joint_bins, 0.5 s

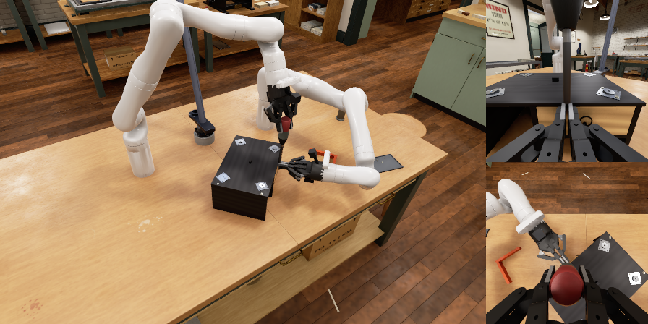R joints 40 31 -33 72 40 74 104, 448 102 318, 40 1 -92, 1 -100 0, 36. L joints -15 87 -46 54 -17 106 125, 466 116 131, -76 -65 -6, -65 76 0, 2. Camera 1112 -519 932, -62 42 -66, 54 84 2

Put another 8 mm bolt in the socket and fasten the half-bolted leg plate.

128 127 128 126 127 130 129 77 127 129 124 128 131 127 126 0
